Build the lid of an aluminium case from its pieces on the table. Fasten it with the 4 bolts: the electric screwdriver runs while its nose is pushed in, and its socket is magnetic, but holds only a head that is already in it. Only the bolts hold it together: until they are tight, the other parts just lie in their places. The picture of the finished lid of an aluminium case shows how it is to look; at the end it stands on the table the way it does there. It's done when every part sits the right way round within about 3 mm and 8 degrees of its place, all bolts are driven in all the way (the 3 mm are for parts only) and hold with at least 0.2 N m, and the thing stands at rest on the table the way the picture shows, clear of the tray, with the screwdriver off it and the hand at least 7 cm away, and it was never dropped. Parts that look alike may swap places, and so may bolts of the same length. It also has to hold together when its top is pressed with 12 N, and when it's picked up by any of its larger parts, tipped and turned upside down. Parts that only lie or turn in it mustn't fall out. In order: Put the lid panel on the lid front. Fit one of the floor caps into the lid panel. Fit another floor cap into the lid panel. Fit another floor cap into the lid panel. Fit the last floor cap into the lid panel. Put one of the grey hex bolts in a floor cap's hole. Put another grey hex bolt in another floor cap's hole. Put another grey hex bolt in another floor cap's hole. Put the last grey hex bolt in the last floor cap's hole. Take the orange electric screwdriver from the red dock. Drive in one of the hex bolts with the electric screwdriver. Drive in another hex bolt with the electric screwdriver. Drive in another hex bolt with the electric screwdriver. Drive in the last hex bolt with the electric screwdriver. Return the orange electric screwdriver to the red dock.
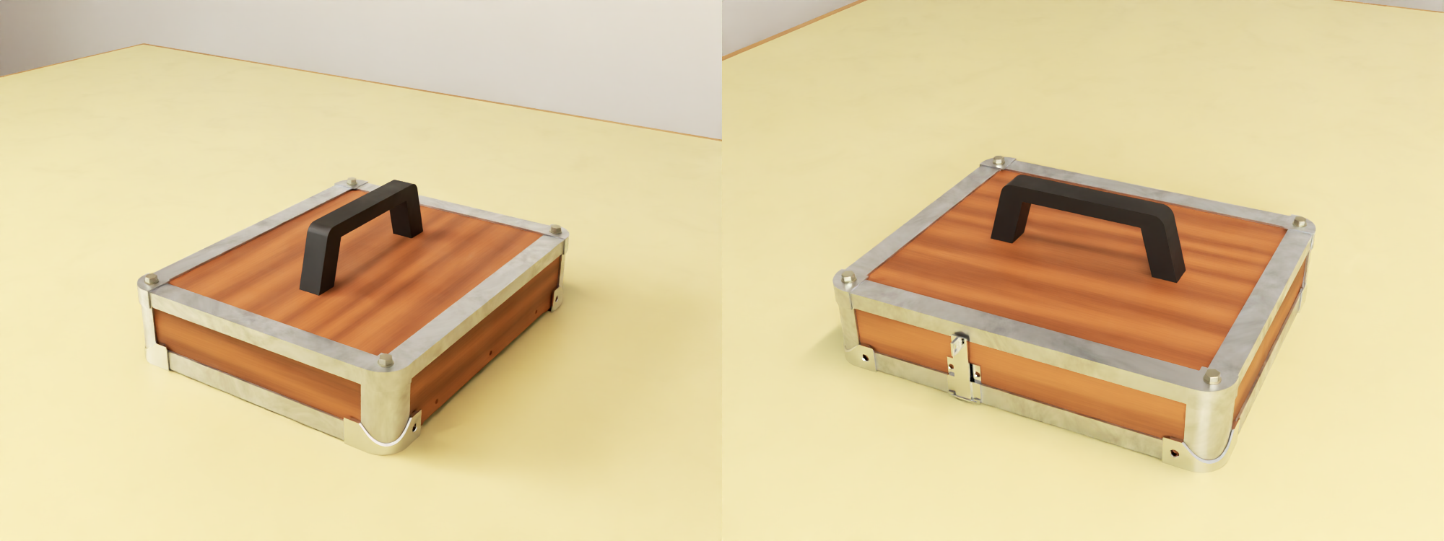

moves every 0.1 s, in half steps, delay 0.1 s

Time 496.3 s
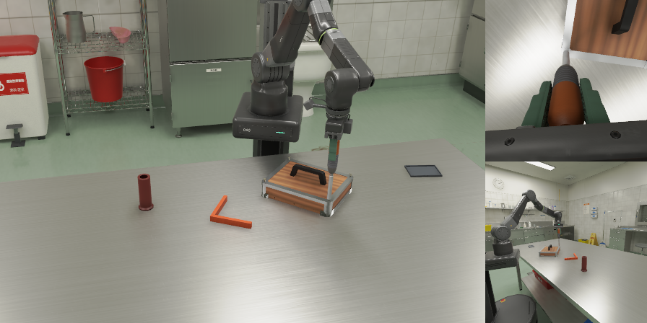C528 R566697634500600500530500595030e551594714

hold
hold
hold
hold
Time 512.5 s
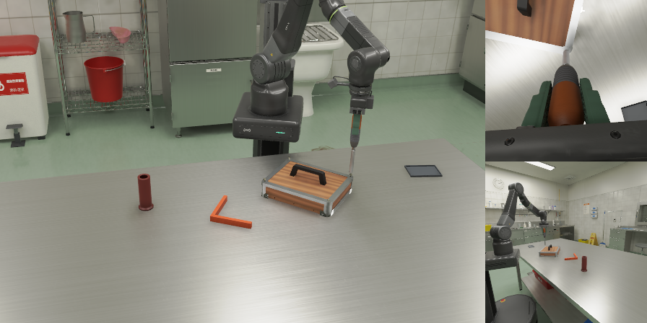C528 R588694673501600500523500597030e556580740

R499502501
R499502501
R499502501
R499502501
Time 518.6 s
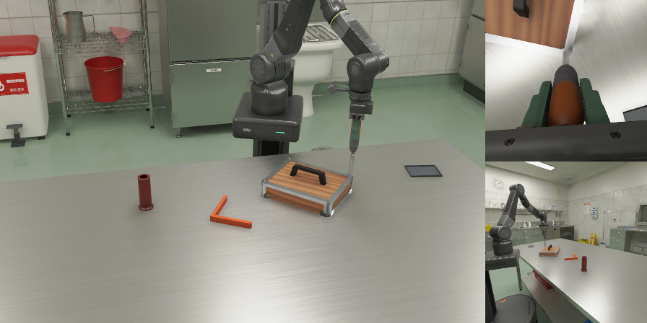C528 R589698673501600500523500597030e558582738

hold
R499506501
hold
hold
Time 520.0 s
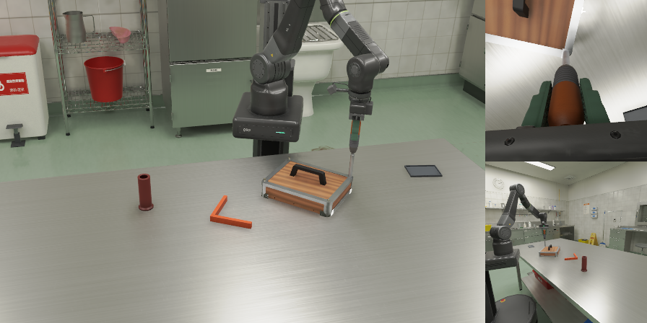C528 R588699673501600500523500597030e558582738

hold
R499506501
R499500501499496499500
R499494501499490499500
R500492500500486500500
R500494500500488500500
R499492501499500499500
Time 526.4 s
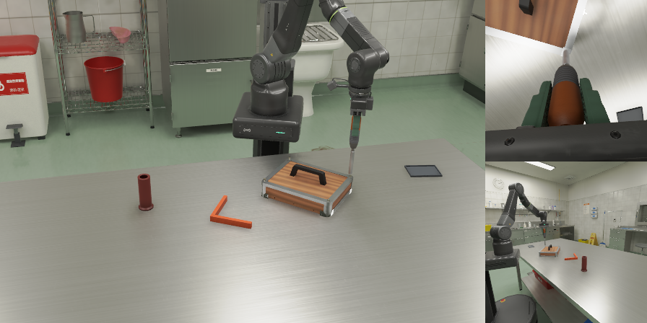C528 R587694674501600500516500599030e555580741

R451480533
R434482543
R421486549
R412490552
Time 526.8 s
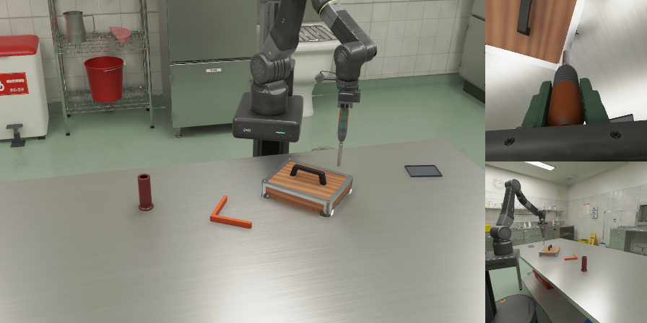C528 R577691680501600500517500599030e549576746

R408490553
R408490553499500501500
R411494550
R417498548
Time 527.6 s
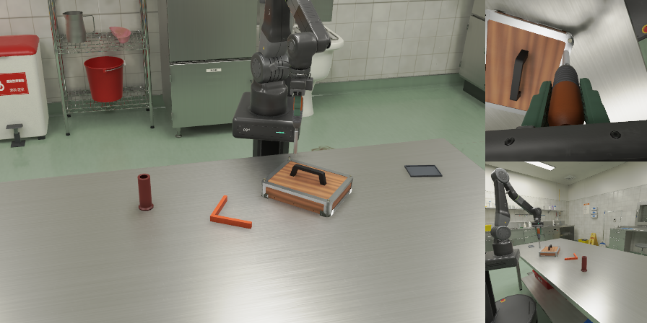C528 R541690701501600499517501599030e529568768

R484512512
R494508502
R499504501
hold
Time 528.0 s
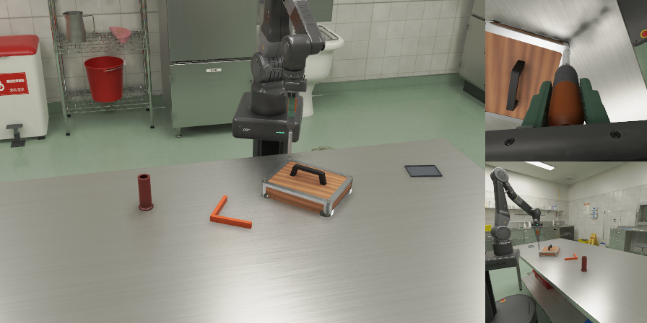C528 R539692703501600499517501599030e529568768

R499500501
hold
hold
hold
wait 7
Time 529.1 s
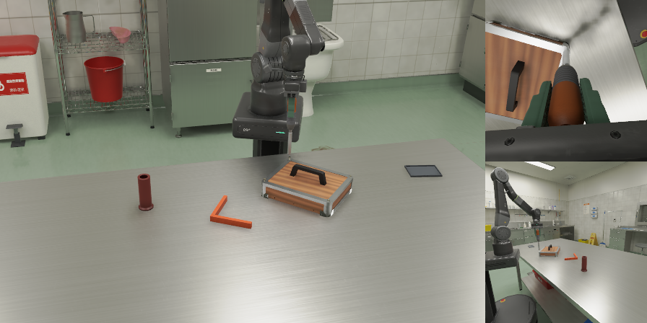C528 R539693703501600499517501599030e529568768

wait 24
R501498501
R503502500
R501504499
R501504499
R500502500
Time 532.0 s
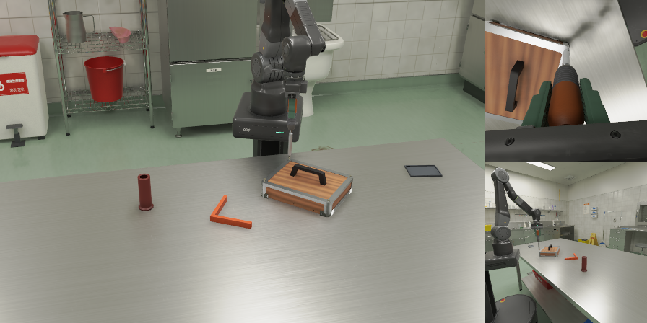C528 R540693703501600499517501599030e530568767

R499502501
R499502501
R499502501
R500502500
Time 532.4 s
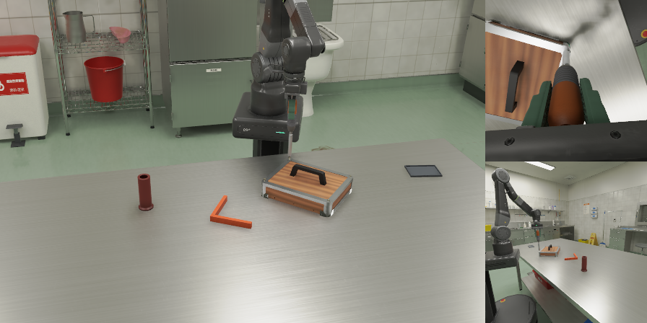C528 R540694703501600499517501599030e530568766

R500504500
hold
R500502503
R499502501
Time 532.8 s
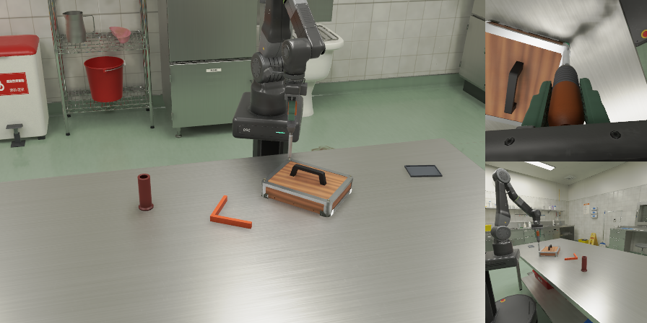C528 R540695703501600499517501599030e531568765

R500502500
R500502500
hold
R499502501
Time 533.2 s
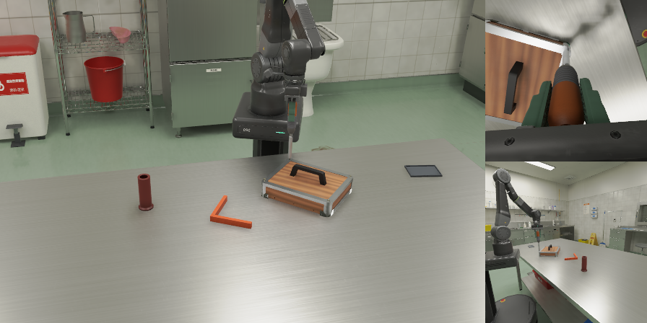C528 R540696703501600499517501599030e531568765

R499504501
hold
R499504501
R499506501
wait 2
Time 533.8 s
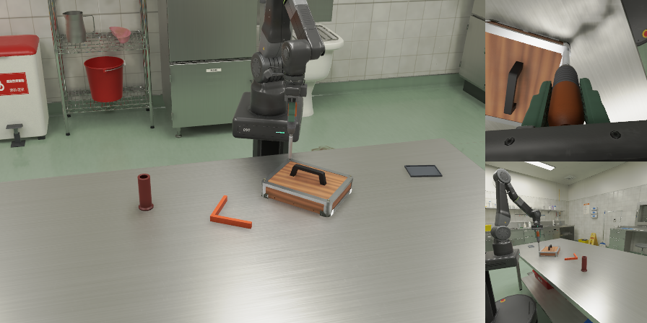C528 R540697703501600499517501599030e531569764

hold
R499506501
hold
hold
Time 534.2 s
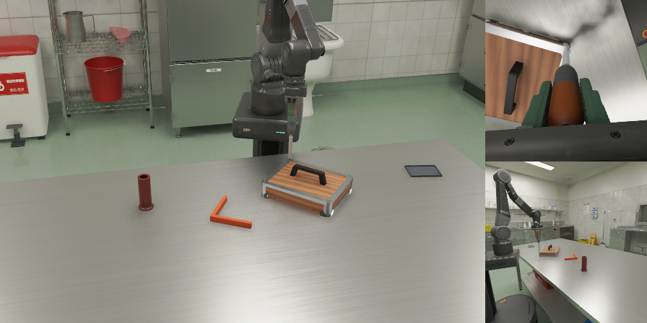C528 R540697703501600499517501599030e531569764

hold
R499506501
hold
hold
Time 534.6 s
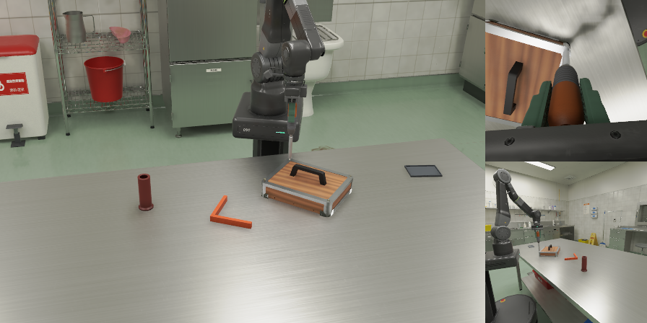C528 R540697703501600499517501599030e531569764

hold
hold
hold
hold
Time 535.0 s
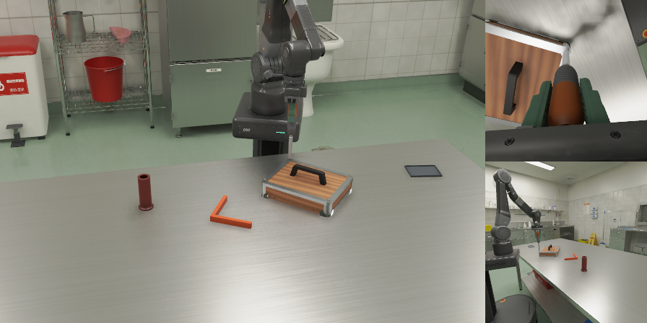C528 R540697703501600499517501599030e531569764

R499506501
hold
R499506501
hold
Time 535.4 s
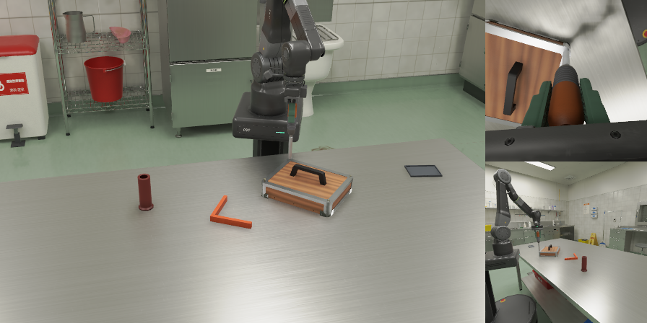C528 R540697703501600499517501599030e531569763

R499506501
hold
R499506501
hold
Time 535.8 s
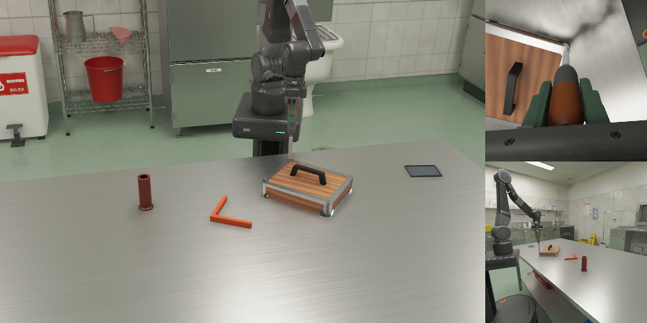C528 R540697703501600499517501599030e531569763

R499508501
hold
hold
hold
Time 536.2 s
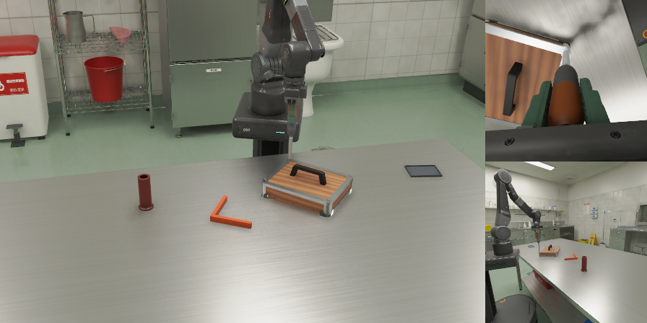C528 R540698703501600499517501599030e532569763

hold
hold
R499506501
hold
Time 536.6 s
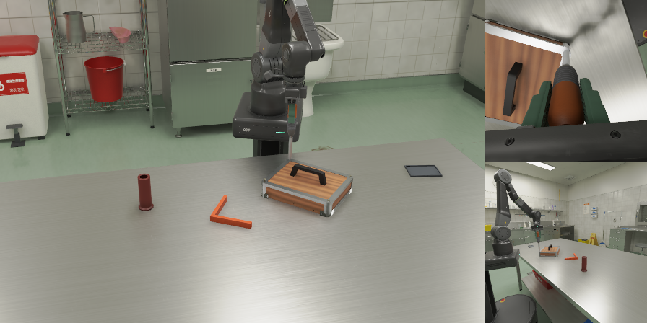C528 R540698703501600499517501599030e532569763

hold
R499506501
hold
hold
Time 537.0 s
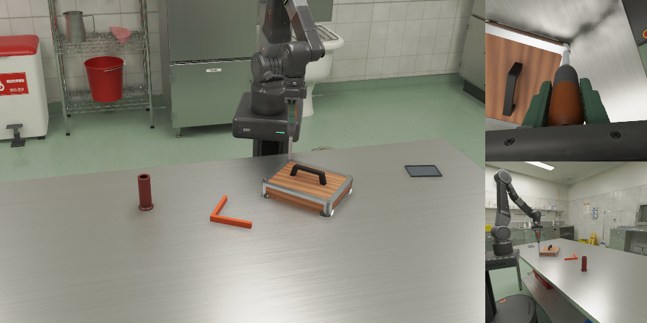C528 R540698703501600499517501599030e532569763

R499506501
hold
hold
hold
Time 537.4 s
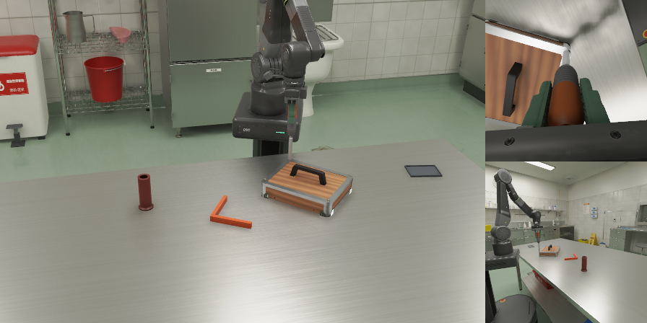C528 R540698703501600499517501599030e532569763

R499506501
hold
hold
hold
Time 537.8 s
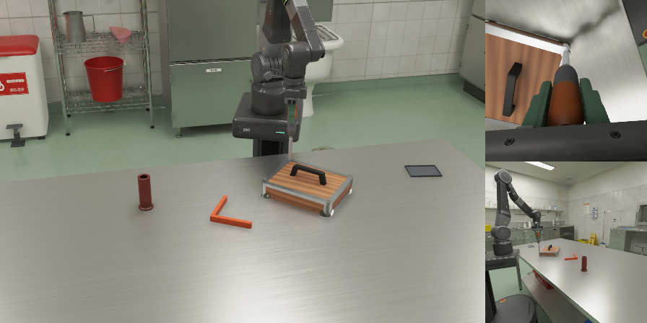C528 R540698703501600499517501599030e532569762

hold
hold
hold
hold
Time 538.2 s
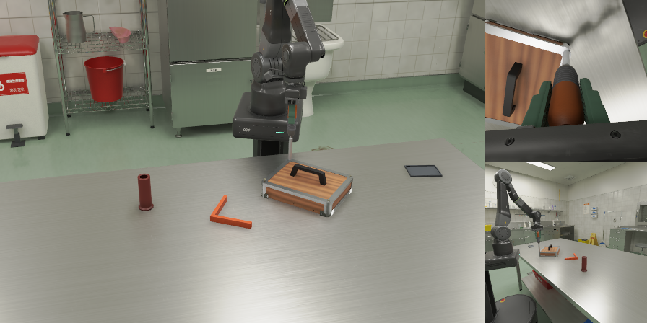C528 R540698702501600499516501599030e532569762

R498506504
hold
hold
R499506501
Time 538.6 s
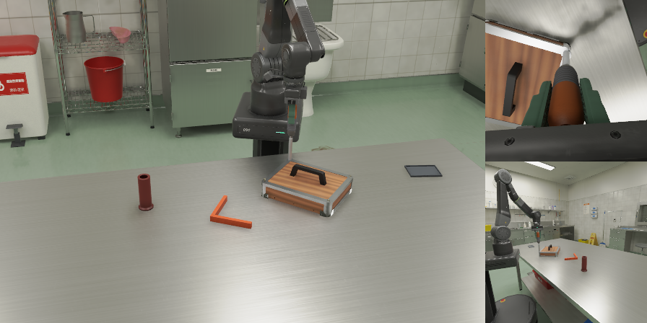C528 R540698703501600499516501599030e532569763

hold
R499508501
hold
hold
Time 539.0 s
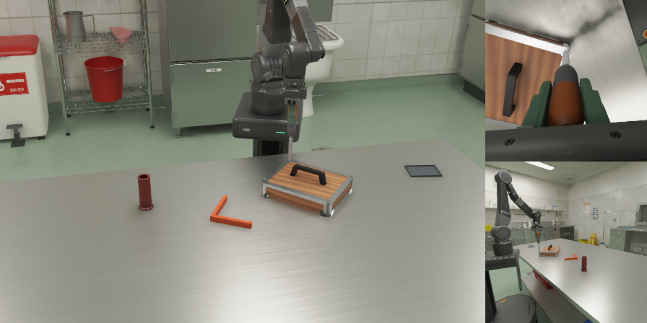C528 R540699702501600499517501599030e532569762

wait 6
R497502503501498501500
R497494503501492501500
R497490503500488500500
R497492503500486500500
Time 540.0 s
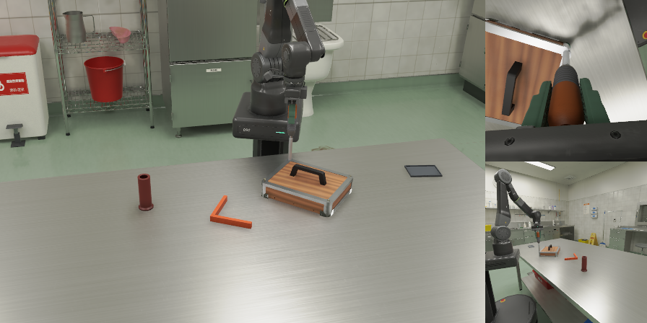C528 R540698703501600499513501599030e531569763

R499490501501492501500
R500490500501508501500
R500492503503512500500
R500494503500500500500
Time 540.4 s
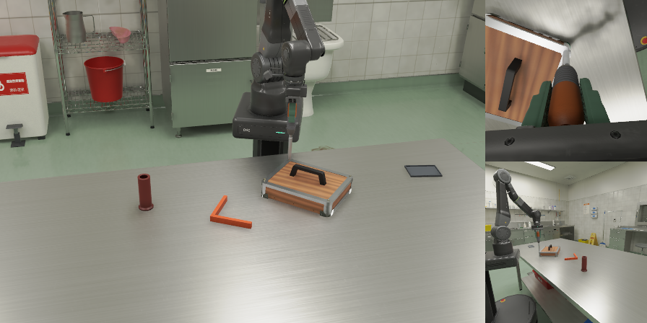C528 R540696703500600499512501599030e531569764

R499494501500492500500
hold
R500498500
hold
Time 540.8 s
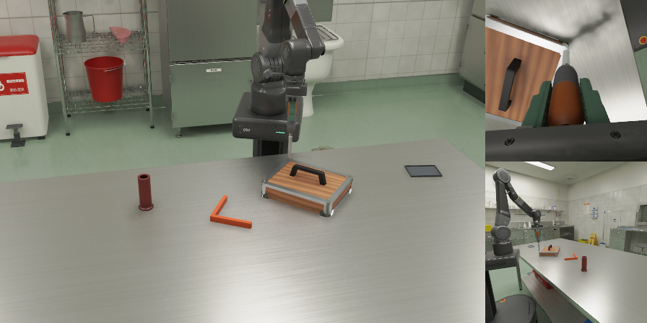C528 R540696703500600500509500600030e531568765

hold
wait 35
R500494500
R500490500
R495482494
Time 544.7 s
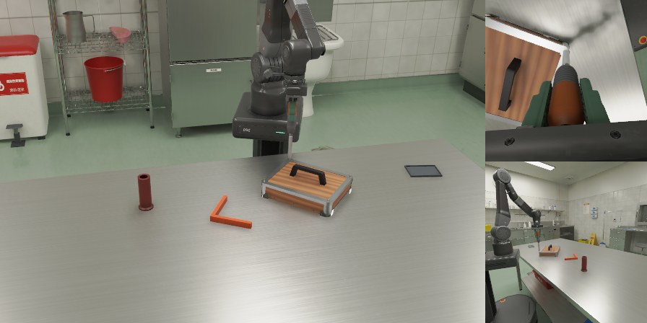C528 R540695703500600500509500600030e531568765

R491476487
R481476469
R472478450
R461486433
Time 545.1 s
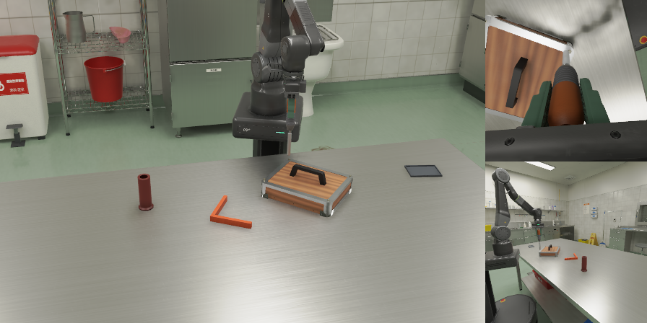C528 R537691698501600500509500600030e530569764

R454492421
R448498412
R446498412
R445500418
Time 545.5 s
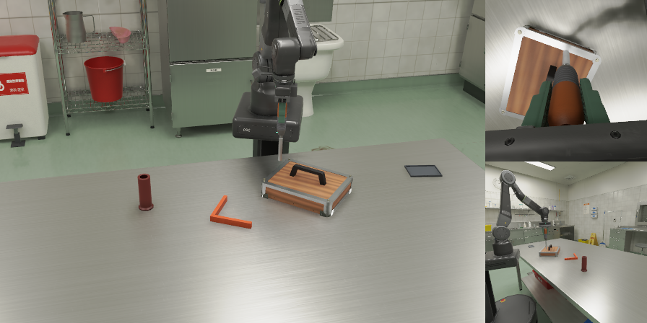C528 R527690680501600500509500600030e529572749

R449502425
R461504438
R476508458
R489508478
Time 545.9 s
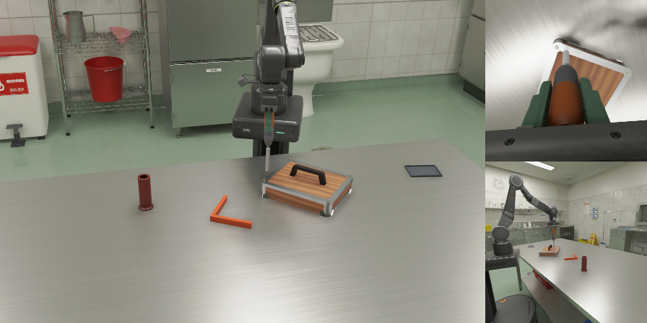C528 R518691666501600500509500600030e527575739

R496508493
R500504500
R500502503
hold
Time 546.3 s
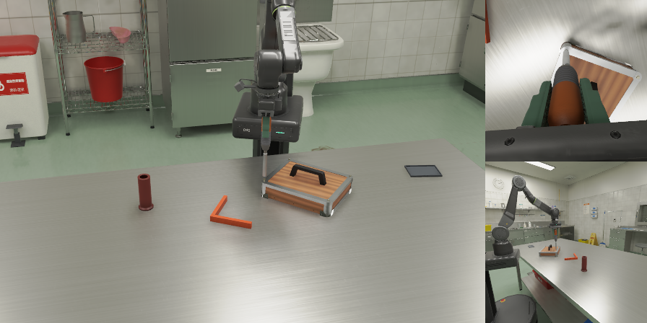C528 R516693663501600500509500600030e527577736

hold
R501498501
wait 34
R500498503
R500502503
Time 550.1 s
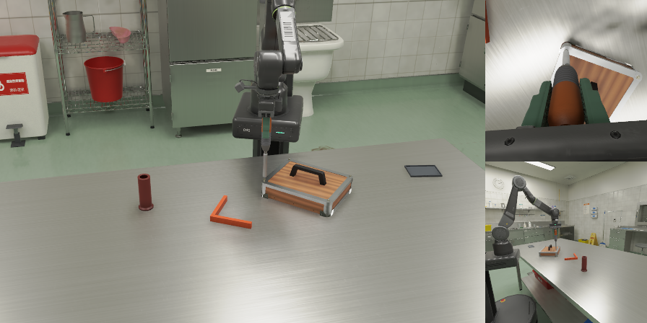C528 R516693663501600500509500600030e527577735

R498504504
R500504503
R500502503
hold
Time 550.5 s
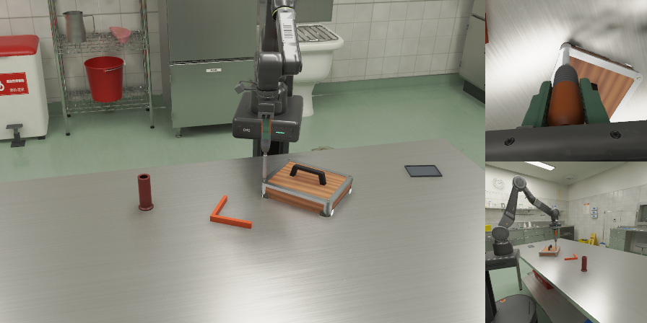C528 R516694663501600500509500600030e527577735

R500500503
R500502503
R500504503
R500502503
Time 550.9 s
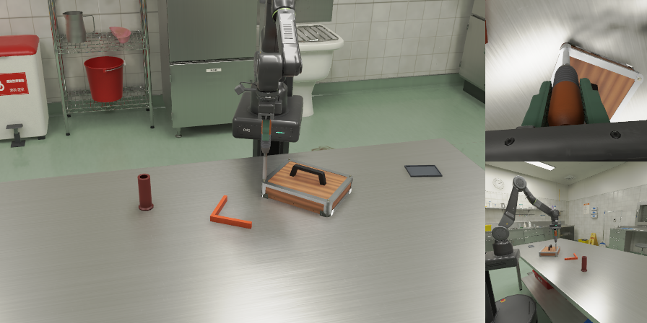C528 R516695663501600499509501600030e527578734

R500504503
hold
R500504503
R500506503
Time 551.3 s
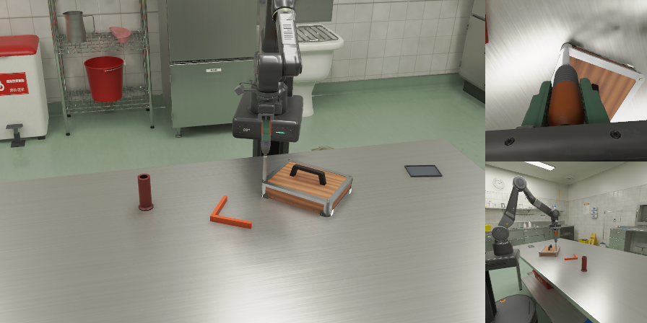C528 R516696663501600499509501600030e527578734

hold
hold
R498504504
R498506504
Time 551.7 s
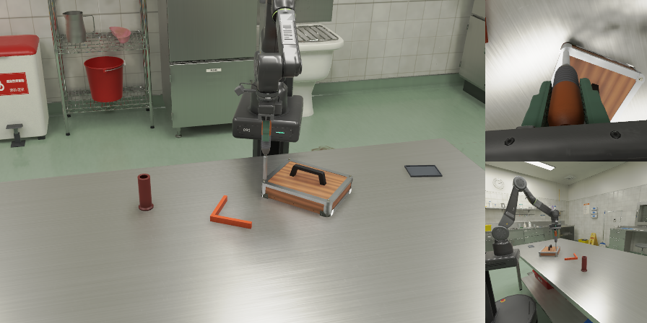C528 R516696663500600499509501600030e527578734

hold
R500504503
hold
R500506503
hold
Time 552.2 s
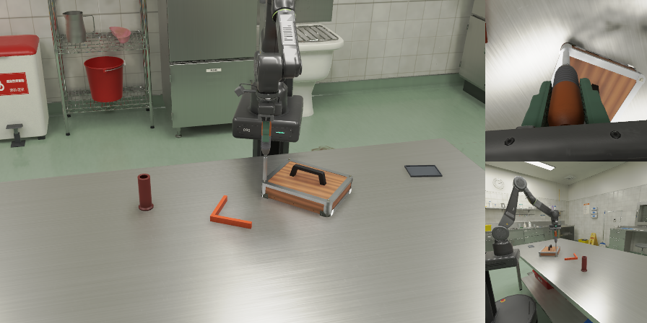C528 R516697663501600499509501600030e527578734

hold
R500506503
hold
hold
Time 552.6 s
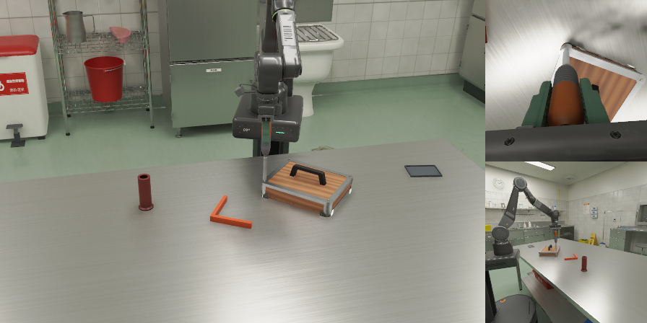C528 R516697663501600499509501600030e527578733

hold
R498506504
R498508504
hold
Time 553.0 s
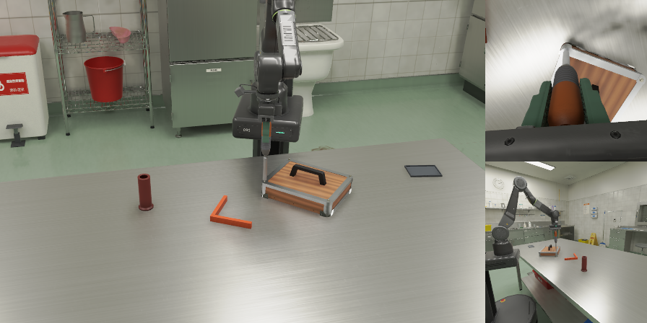C528 R516697663501600499509501600030e527578733

R500506503
hold
R500506503
R500508503
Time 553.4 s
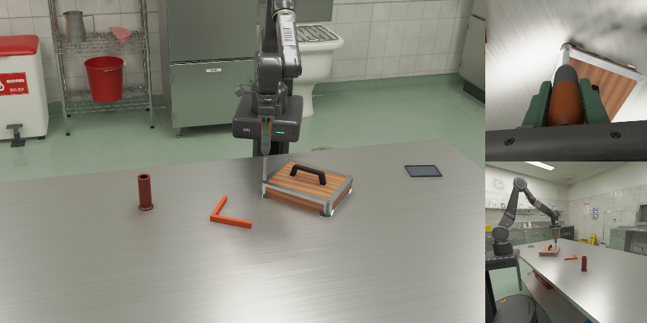C528 R516697663501600499509501600030e527578733

hold
hold
hold
hold
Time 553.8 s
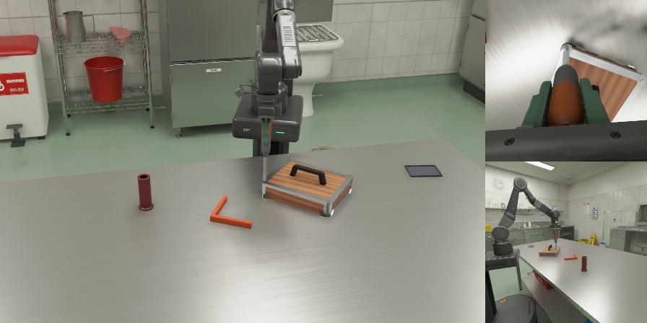C528 R516697663501600499509501600030e527578733

R500508503
hold
hold
hold
